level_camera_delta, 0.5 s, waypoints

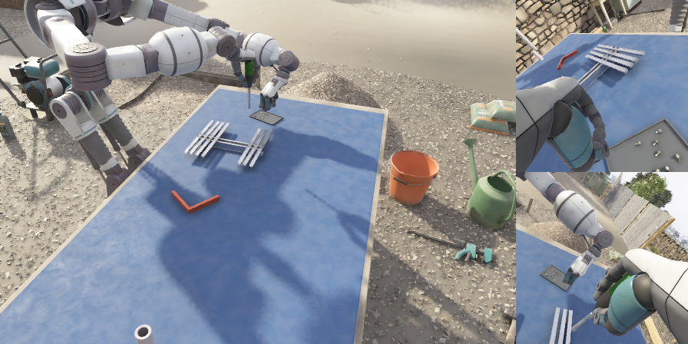R -32 640 1489, 17 98 11, 59 -19 78, 15, tips 22 43 152, 34 74 154, 9 82 154. L 64 894 1727, -3 100 0, 60 1 80, 0, tips 24 -50 133, 28 -65 135, 9 -54 84. Base. Camera 968, 1 59 81, 100 -2 0

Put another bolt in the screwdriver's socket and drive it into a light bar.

R500498500500500500486t501523491i497491497m499486495 L496487495500428499501t501498499i500502499m500500501 B500500500
